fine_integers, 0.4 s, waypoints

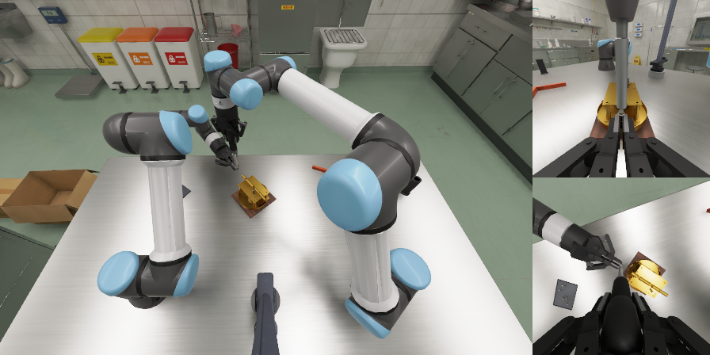R 522 124 305, 1 0 -100, -30 -95 0, 35. L 542 139 109, -76 -62 -21, -63 78 0, 3. Camera -86 -1 856, 60 -1 -80, -2 -100 0
52182,12405,30457,31026,-4846,104,3506,54155,13858,10896,6042,-17023,4906,263

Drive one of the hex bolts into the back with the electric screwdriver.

52181,12405,30158,31038,-4846,125,2510,54156,13857,10904,6038,-17025,4902,0
